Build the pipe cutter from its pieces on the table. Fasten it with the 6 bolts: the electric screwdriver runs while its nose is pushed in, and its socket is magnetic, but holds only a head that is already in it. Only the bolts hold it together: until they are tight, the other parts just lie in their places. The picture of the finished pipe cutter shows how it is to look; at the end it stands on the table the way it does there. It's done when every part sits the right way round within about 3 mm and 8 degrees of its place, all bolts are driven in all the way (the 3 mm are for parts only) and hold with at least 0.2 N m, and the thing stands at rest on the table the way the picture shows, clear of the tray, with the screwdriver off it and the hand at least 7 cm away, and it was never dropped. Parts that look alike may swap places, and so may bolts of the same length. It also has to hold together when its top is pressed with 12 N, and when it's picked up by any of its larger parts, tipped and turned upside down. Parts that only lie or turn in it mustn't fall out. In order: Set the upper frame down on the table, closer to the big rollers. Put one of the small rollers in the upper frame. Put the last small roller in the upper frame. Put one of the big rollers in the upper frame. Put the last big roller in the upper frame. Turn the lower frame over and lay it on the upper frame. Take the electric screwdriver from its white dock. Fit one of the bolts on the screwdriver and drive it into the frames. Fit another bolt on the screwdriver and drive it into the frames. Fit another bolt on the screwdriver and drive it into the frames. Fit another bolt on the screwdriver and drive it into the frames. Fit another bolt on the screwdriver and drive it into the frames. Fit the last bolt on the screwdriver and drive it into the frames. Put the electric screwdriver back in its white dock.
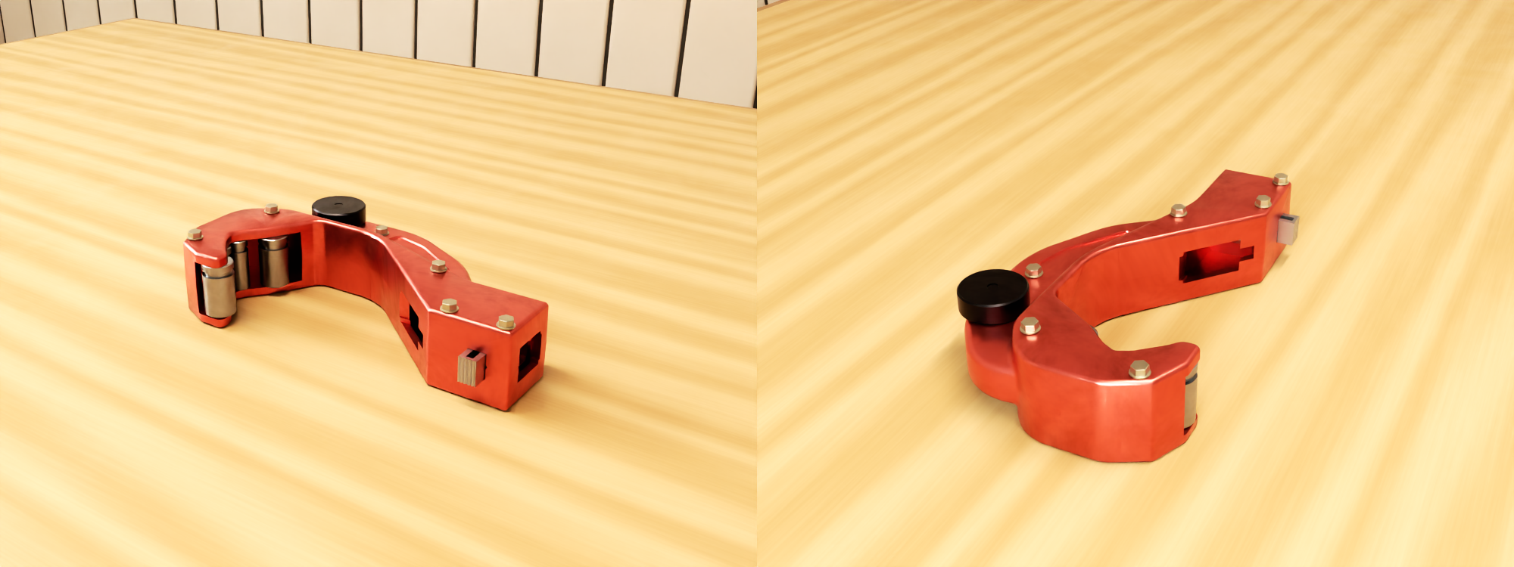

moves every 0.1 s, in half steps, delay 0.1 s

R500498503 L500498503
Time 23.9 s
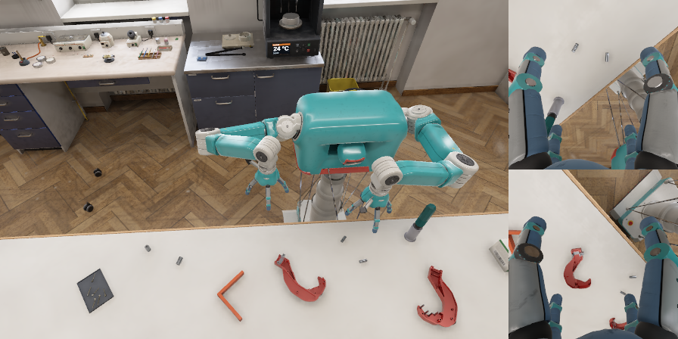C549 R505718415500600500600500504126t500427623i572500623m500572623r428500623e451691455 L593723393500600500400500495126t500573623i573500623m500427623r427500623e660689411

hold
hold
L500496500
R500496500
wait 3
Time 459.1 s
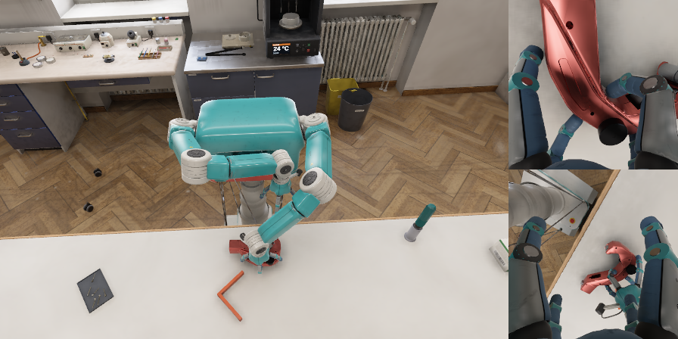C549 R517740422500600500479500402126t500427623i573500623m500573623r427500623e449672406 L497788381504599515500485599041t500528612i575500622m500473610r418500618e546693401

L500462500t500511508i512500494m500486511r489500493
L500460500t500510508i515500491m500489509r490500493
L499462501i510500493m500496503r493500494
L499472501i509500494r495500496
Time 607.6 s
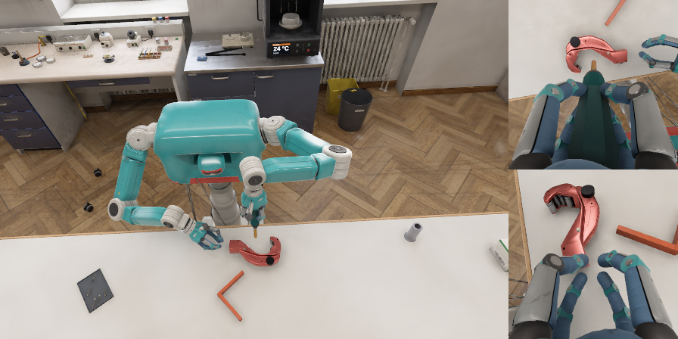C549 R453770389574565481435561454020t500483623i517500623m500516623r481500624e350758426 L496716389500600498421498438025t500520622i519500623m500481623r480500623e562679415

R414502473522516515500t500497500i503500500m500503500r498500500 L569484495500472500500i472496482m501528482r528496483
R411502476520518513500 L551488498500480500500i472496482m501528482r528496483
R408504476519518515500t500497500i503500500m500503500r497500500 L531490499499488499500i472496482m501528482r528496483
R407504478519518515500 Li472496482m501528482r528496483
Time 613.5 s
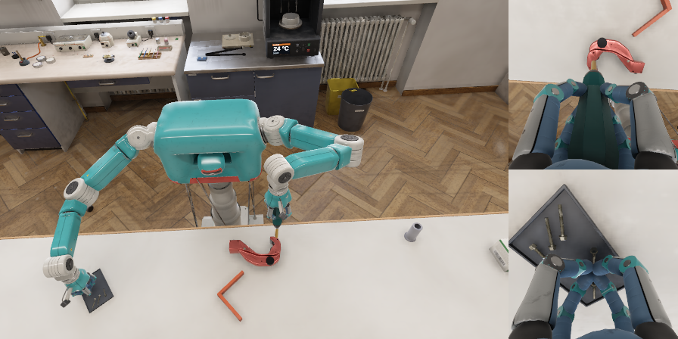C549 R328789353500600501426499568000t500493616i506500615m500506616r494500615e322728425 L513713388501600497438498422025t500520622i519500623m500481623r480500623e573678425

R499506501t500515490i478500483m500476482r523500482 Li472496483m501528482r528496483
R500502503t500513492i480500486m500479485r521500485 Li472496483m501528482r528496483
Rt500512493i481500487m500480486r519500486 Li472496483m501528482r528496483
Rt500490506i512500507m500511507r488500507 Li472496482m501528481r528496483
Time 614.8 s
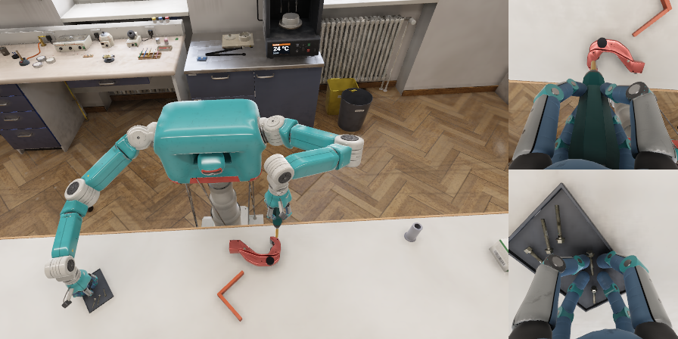C549 R328791353500600500426500568016t500486623i514500623m500515623r485500623e322729425 L513713388501600497438498422025t500520622i519500623m500481623r480500623e573678425

Rt500504500i495500500m500496500r505500500 Li472496482m501528482r528496483
Rt500504500i496500500m500496500 Li472496482m501528482r528496483
Rt500504500i495500500m500495500r505500500 Li472496482m501528482r528496483
R500504503500500500500t500499500i501500500m500495500r505500500 Li472496482m501527483r528496483
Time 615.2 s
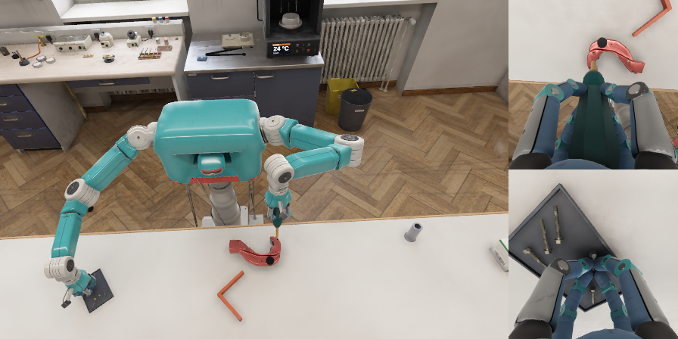C549 R327791353500600500426500568007t500491623i509500623m500511623r491500623e322728425 L513713388501600497438498422025t500520622i519500623m500481623r480500623e573678425

Rm500495500r503500500 Li472496482m501527483r528496483
Rr500500499 Li472496483m501528483r528496483
Rt500507497i490500495m500493495r508500495 Li472496482m501528482r528496483
R499504501t500508497i489500495m500492495r509500495 Li472496482m501528482r528496483
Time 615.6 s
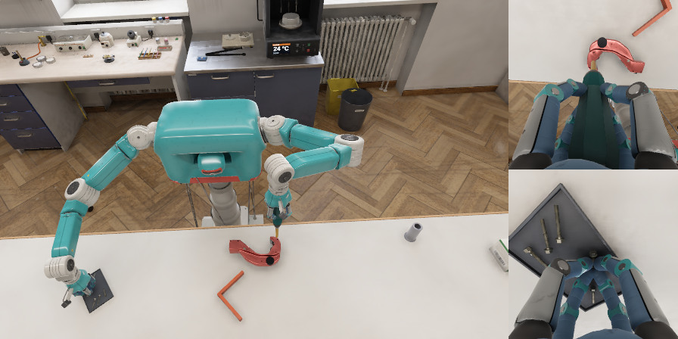C549 R327791353500600500426500568004t500490623i510500623m500507624r493500624e322728425 L513713388501600497438498422025t500520622i519500623m500481623r480500623e573678425

Li472496482m501528482r528496483
Li472496482m501528482r528496483
Li472496482m501528482r528496483
Li472496482m501528482r528496483
Li472496482m501528482r528496483
Li472496482m501528482r528496483
Li472496482m501528482r528496483
Li472496482m501528482r528496483
R500492503 Li472496482m501528482r528496483
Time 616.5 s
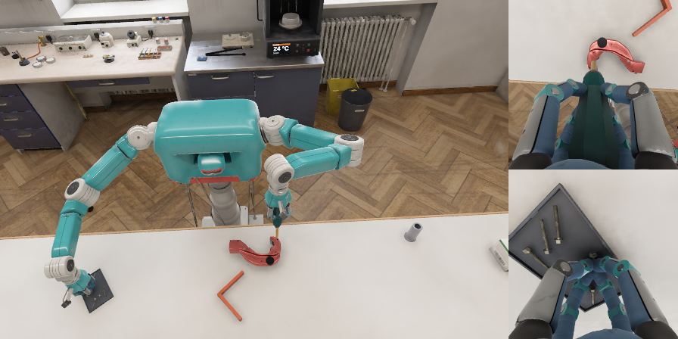C549 R327791353500600500426500568001t500493623i507500623m500507623r493500623e322729425 L513713388501600497438498422025t500520622i519500623m500481623r480500623e573678425

R500478503 Li472496482m501528482r528496483
R501456501 Li472496482m501528482r528496483
R506436503t500506497i491500495m500492495r509500495 Li472496482m501528482r528496483
R515430508499498499500t500507496i489500494m500490494r511500494 Li472496482m501528482r528496483
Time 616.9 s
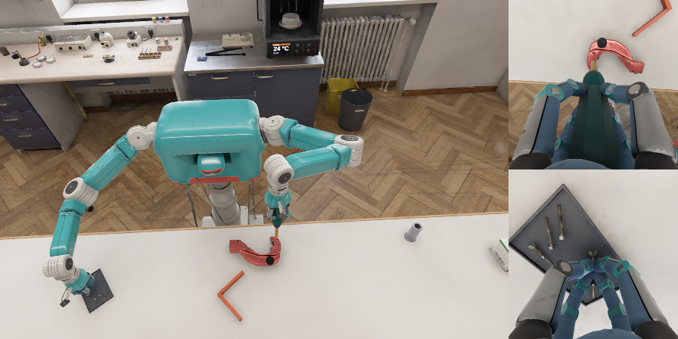C549 R327787353500600500426500568000t500493623i507500623m500507623r494500623e321727425 L513713388501600497438498422025t500520622i519500623m500481623r480500623e573678425

R527434511i488500493m500489493r512500493 Li472496482m501528482r528496483
R549442515497490489500t500508495i487500492m500488492r513500492e491494510 Li472496482m501528482r528496483
R570454518493482478500t500509495i486500492m500487492r514500492 Li472496482m501528482r528496483
R586474521492478473500t500510494i485500491m500486491r515500490 Li472496482m501528482r528496483
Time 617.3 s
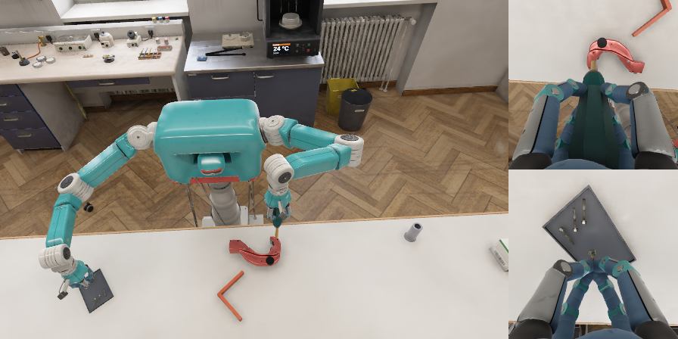C549 R334773355503600499424503565000t500493623i507500622m500506622r494500623e318723427 L513713388501600497438498422025t500520622i519500623m500481623r480500623e573678425

R593488522492478473500i483500490m500484490r516500490 Li472496482m501528482r528496483
R596494522490478475500t500511493i482500489m500483489r518500489 Li472496482m501528482r528496483
R593494525490478475500t500512493i481500488m500482488r519500488 Li472496482m501528482r528496483
R592494527487480475500t500513492i480500487m500481487r520500487 Li472496482m501528482r528496483
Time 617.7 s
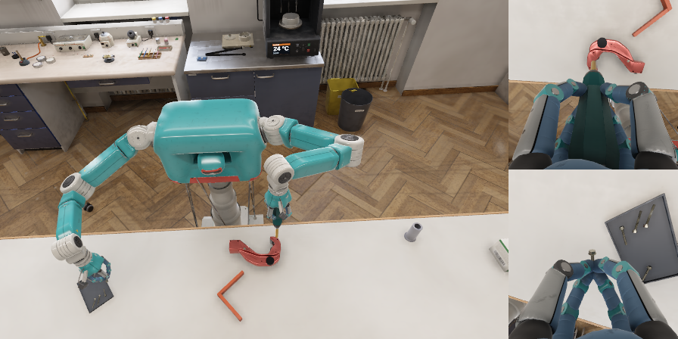C549 R354770359522597494417522551000t500494622i506500623m500506622r494500622e317726430 L513713388501600497438498422025t500520622i519500623m500481623r480500623e573678425

R592494527487480475500i480500486r520500486 Li472496482m501528482r528496483
R595494527485480475500 Li472496482m501528482r528496483
R596496525485480475500e516542509 Li472496482m501528482r528496483
R596494525485482475500 Li472496482m501528482r528496483
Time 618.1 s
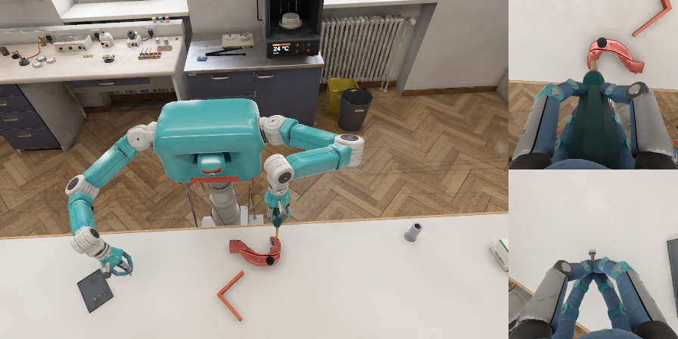C549 R375769365541591489416542535000t500494622i506500623m500506622r494500623e318733433 L513713388501600497438498422025t500520622i519500623m500481623r480500623e573678425

R596492522483482477500 Li472496482m501528482r528496483
R596494522482482478500 Li472496482m501528482r528496483
R599498522480482477500 Li472496482m501528482r528496483
R596498522480484477500 Li472496482m501528482r528496483
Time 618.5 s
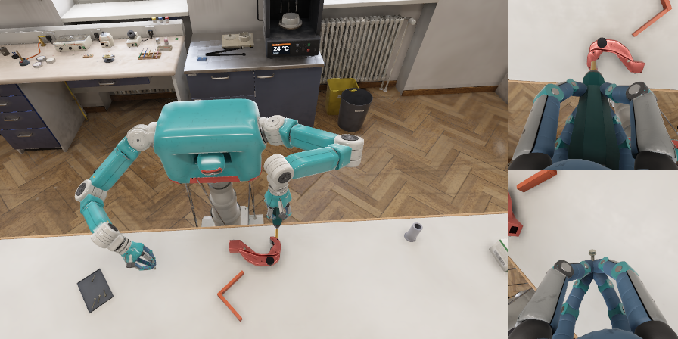C549 R396769369557581486421559517000t500494622i506500623m500506622r494500622e323741433 L513713388501600497438498422025t500520622i519500623m500481623r480500623e573678425

R593496525480486477500 Li472496482m501528482r528496483
R592494527479486478500 Li472496482m501528482r528496483
R592494527479486478500e544548508 Li472496482m501528482r528496483
R592494524476486478500 Li472496482m501528482r528496483
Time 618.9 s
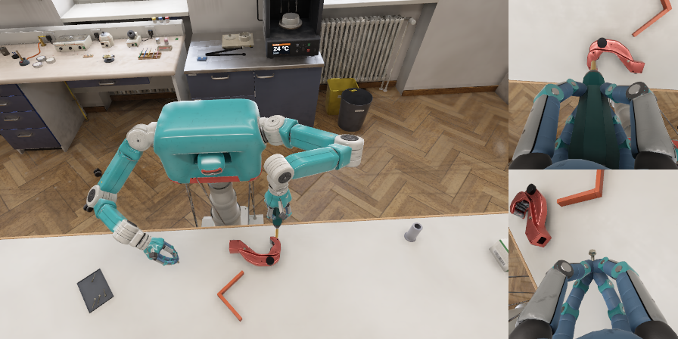C549 R417768374572567482431573498000t500494622i506500623m500506622r494500622e331750434 L513713388501600497438498422025t500520622i519500623m500481623r480500623e573678425

R593494522476486478500 Li472496482m501528482r528496483
R596496522476488478500 Li472496482m501528482r528496483
R597498524476490478500 Li472496482m501528482r528496483
R596496525475490477500 Li472496482m501528482r528496483
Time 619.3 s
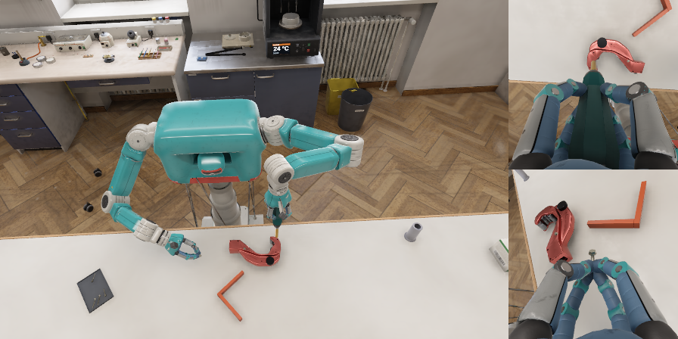C549 R438768379583551480445581478000t500494622i506500623m500506622r494500622e342760436 L513713388501600497438498422025t500520622i519500623m500481623r480500623e573678425

R595494527473492479500 Li472496482m501528482r528496483
R593496528475494480500 Li472496482m501528482r528496483
R595496527475494480500 Li472496482m502528482r528496483
R595496524473494479500 Li472496482m502528482r528496483
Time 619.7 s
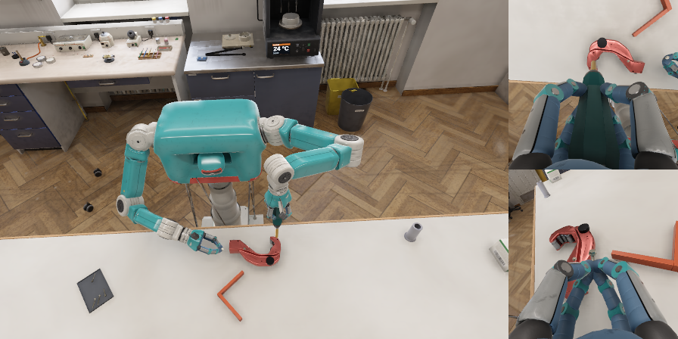C549 R460767384592533477460582460000t500494622i506500623m500506622r494500622e355767438 L513713388501600497438498422025t500520622i519500623m500481623r480500623e573678425

R596496522473494479500e567518510 Li472496482m502528482r528496483
R596498522473496479500 Li472496482m502528482r528496483
R595498524472498480500 Li472496482m502528482r528496483
R591498515475498483500 Li472496482m502528482r528496483
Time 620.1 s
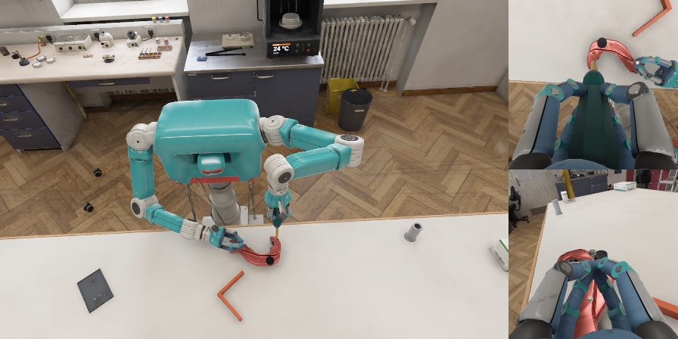C549 R481767388596514477475578442000t500494622i506500623m500506622r494500622e369771439 L513713388501600497438498422025t500520622i519500623m500481623r480500623e573678425

R588500507481498485500e558478460 Li472496482m502528482r528496483
R581502498490500491500e570484480 Li471496482m502528483r528496483
R573500494 Li472496482m502528482r528496483
R558498493 Li472496482m502528482r528496483
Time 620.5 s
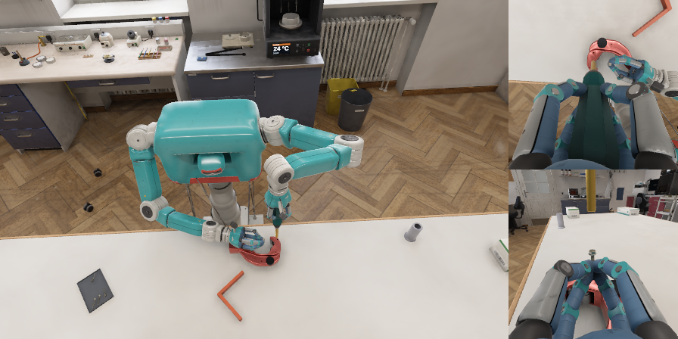C549 R500767390597500477484571432000t500494622i506500623m500506622r494500622e383768434 L513713388501600497438498422025t500520622i519500623m500481623r480500623e573678425

R542498492499500501500 Li472496482m502528482r528496483
R524498495 Li472496482m502528482r528496483
Li472496482m502528482r528496483
Li472496482m502528482r528496483
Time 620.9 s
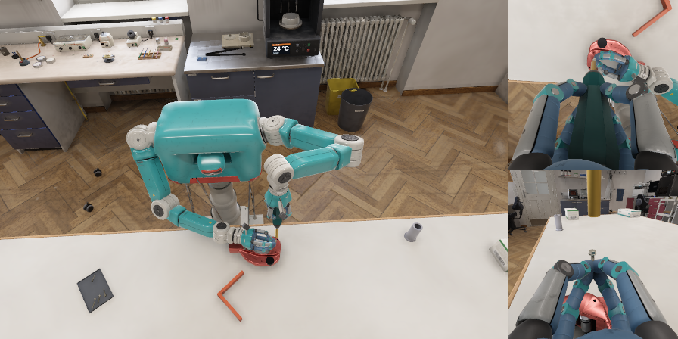C549 R510768388597500477484571431000t500494622i506500622m500506622r494500622e394766434 L513713388501600497438498422025t500520622i519500623m500481623r480500623e573678425

Li472496482m502528482r528496483
Li472496482m502528482r528496483
Li472496482m502528482r528496483
R500496503 Li472496482m502528482r528496483
Li472496482m502528482r528496483
Li472496482m502528482r528496483
Li472496482m502528482r528496483
Li472496482m502528482r528496483
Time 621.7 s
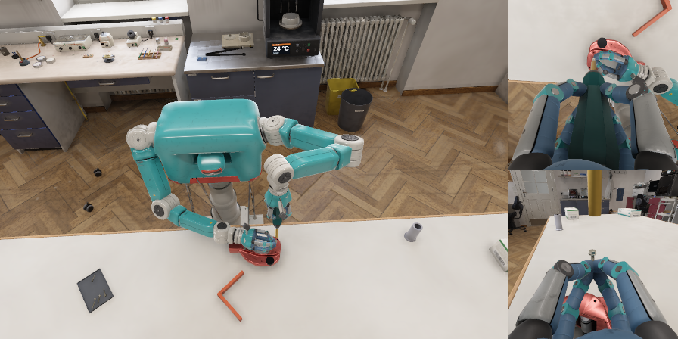C549 R510768388597500477484571431000t500494622i506500622m500506622r494500622e394766434 L513713388501600497438498422025t500520622i519500623m500481623r480500623e573678425

Li472496482m502528482r528496483
Li472496482m502528482r528496483
Li472496482m502528482r528496483
Li472496482m502528482r528496483
Li472496482m502528482r528496483
Li472496482m502528482r528496483
Li472496482m502528482r528496483
Li472496482m502528482r528496483
Li472496482m502528482r528496483
Li472496482m502528482r528496483
Li472496482m502528482r528496483
Li472496482m502528482r528496483
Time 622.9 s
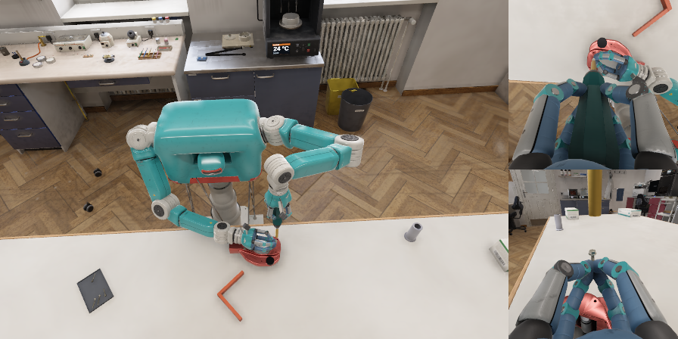C549 R510768388597500477484571431000t500494622i506500622m500506622r494500622e394766434 L513713388501600497438498422025t500520622i519500623m500481623r480500623e573678425

Li472496482m502528482r528496483
Li472496482m502528482r528496483
Li472496482m502528482r528496483
Li472496482m502528482r528496483
Li472496482m502528482r528496483
Li472496482m502528482r528496483
Li472496482m502528482r528496483
Li472496482m502528482r528496483
Li472496482m502528483r528496483
Li472496482m502528483r528496483
Li472496482m502528482r528496483
Li472496482m502528482r528496483
Li472496482m502528482r528496483
Li472496482m502528482r527496483
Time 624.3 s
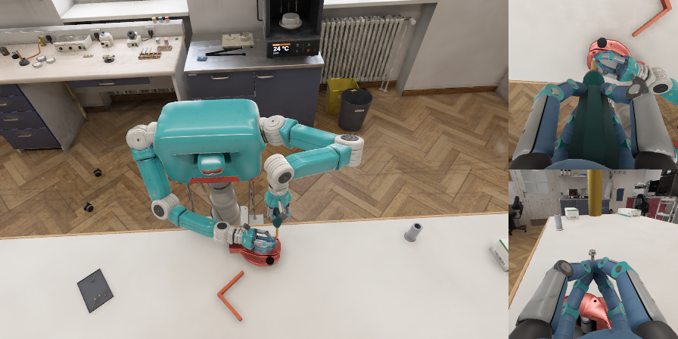C549 R510768388597500477484571431000t500494622i506500622m500506622r494500622e394766434 L513713388501600497438498422025t500520622i519500623m500481623r480500623e573678425

Li472496482m502528482r527496483
Li471496482m502528482r528496483
Li471496482m502528482r528496483
Li472496482m502528482r528496483
Li472496483m502528482r528496483
Li472496482m502528482r527496483
Li471496482m502528482r527496483
Li471496482m502528482r527496483
Li472496482m502528482r528496483
Li472496482m502528482r528496483
Li472496482m502528482r527496483
Li472496482m502528482r527496483
Li471496482m502528482r527496483
Li471496482m502528482r527496483
Li472496482m502528482r527496483
Li472496482m502528482r528496483
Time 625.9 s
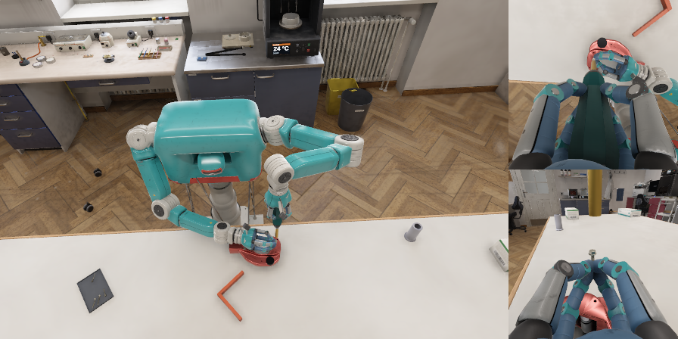C549 R510768388597500477484571431000t500494622i506500622m500506622r494500622e394766434 L513713388501600497438498422025t500520622i519500623m500481623r480500623e573678425

Li472496482m502528482r527496483
Li471496482m502528482r527496483
Li471496482m502528482r527496483
Li472496482m502528482r527496483
Li472496482m502528482r527496483
Li472496482m502528482r527496483
Li471496482m502528482r527496483
Li471496482m502528482r527496483
Li472496482m502528482r527496483
Li472496482m502528482r527496483
Li472496482m502528482r527496483
L499500504i471496482m502528482r527496483
L499508504i471496482m502528482r527496483
L499514504i472496482m502528482r527496483
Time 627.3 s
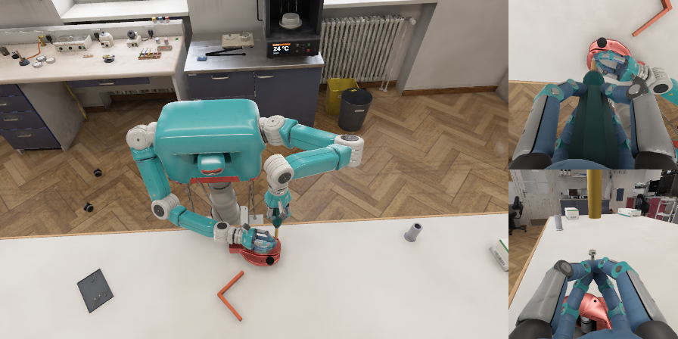C549 R510768388597500477484571431000t500494622i506500622m500506622r494500622e394766434 L513714388501600497438498422025t500520622i519500623m500481623r480500623e573678425

L497518506i472496482m502528482r527496483
L497518506i472496482m502528482r527496483
L502516504i471496482m502528482r527496483
L501512501i471496482m502528482r527496483
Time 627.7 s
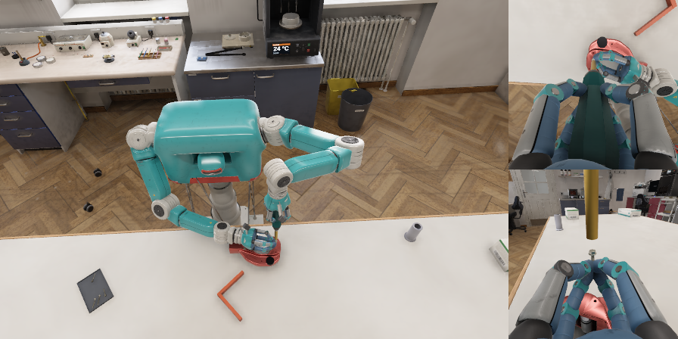C549 R510768388597500477484571431000t500494622i506500622m500506622r494500622e394766434 L513719389501600497438498422025t500520622i519500623m500481623r480500623e573680425

L499510501i472496482m502528482r527496483
L499504501i472496482m502528482r527496483
Li472496482m502528482r527496483
Li471496482m502528482r527496483
